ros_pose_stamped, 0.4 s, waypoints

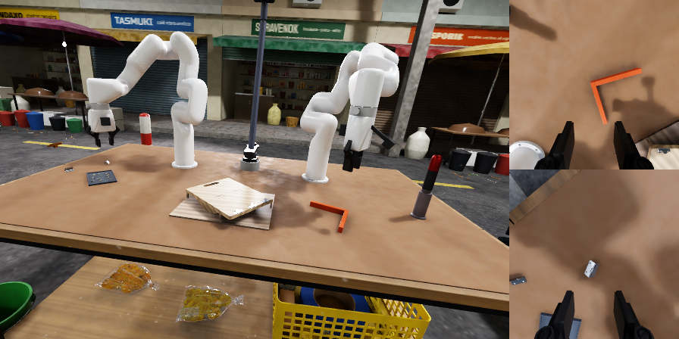R 146 -690 109, 0 0 -100, -84 55 0, 46. L 401 382 190, 0 0 -100, 79 -61 0, 46. Camera 1171 141 391, -94 -9 -32, -12 99 7
right_pose: {position: {x: 0.1462, y: -0.6897, z: 0.1095}, orientation: {x: -0.476, y: 0.879, z: 0.002, w: 0.001}}
right_gripper: {position: 0.0464}
left_pose: {position: {x: 0.4005, y: 0.3821, z: 0.1897}, orientation: {x: -0.898, y: -0.440, z: 0.000, w: 0.001}}
left_gripper: {position: 0.0464}

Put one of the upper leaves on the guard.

right_pose: {position: {x: 0.1468, y: -0.6890, z: 0.0992}, orientation: {x: -0.257, y: 0.966, z: 0.002, w: 0.001}}
